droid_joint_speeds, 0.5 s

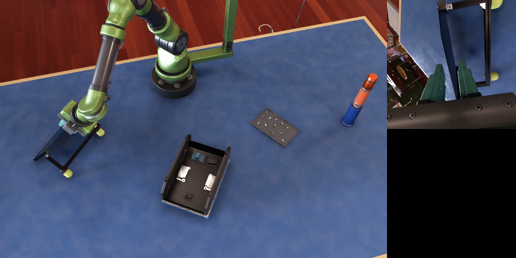R joints 52 25 14 102 -73 79 7, 224 -376 152, -42 -46 -78, 52 58 -63, 25. Camera 962 -178 1086, -55 15 -82, 26 97 0

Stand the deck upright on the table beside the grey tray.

[0.01, 0.00, 0.00, 0.01, 0.00, -0.03, 0.00, 1.00]
